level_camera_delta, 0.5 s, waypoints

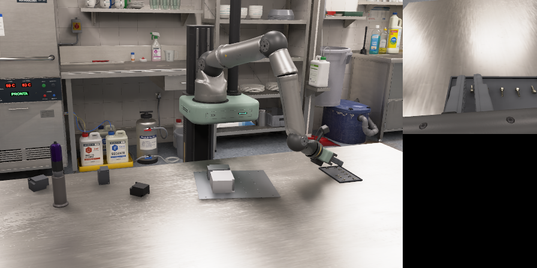R 541 557 1504, 82 47 32, 36 1 -93, 11. Base. Camera 595, 0 29 96, 100 -2 0

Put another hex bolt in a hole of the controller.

R502522500499498499500 B500500500
